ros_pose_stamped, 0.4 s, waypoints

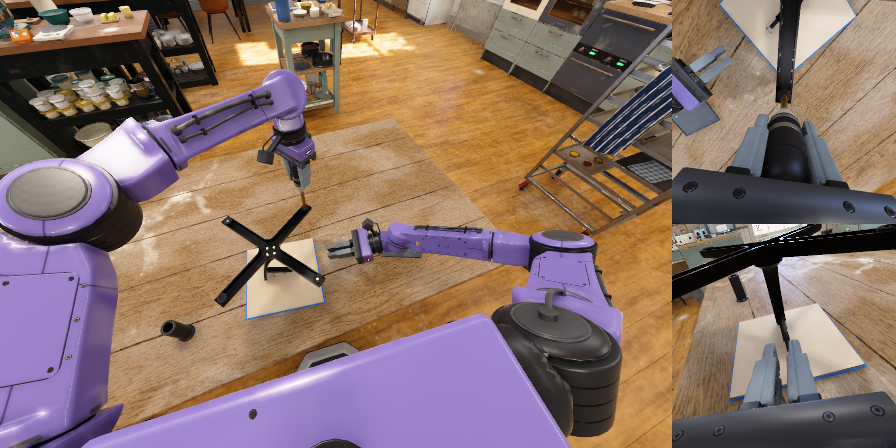R 428 -92 126, 17 95 -28, 98 -18 0, 13. L 560 -41 332, 0 -1 -100, 82 58 0, 34. Base. Camera 118 -19 754, 54 -15 -83, -27 -96 0
right_pose: {position: {x: 0.4281, y: -0.0919, z: 0.1256}, orientation: {x: -0.613, y: -0.513, z: -0.461, w: 0.386}}
right_gripper: {position: 0.0128}
left_pose: {position: {x: 0.5597, y: -0.0415, z: 0.3323}, orientation: {x: 0.460, y: 0.888, z: -0.002, w: 0.003}}
left_gripper: {position: 0.0342}
base: {forward: 0.0000, left: 0.0000, turn_left: 0.000}

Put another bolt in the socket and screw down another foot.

right_pose: {position: {x: 0.4283, y: -0.0918, z: 0.1257}, orientation: {x: -0.612, y: -0.513, z: -0.461, w: 0.386}}
left_pose: {position: {x: 0.5597, y: -0.0418, z: 0.3272}, orientation: {x: 0.461, y: 0.888, z: -0.001, w: 0.004}}
left_gripper: {position: 0.0002}
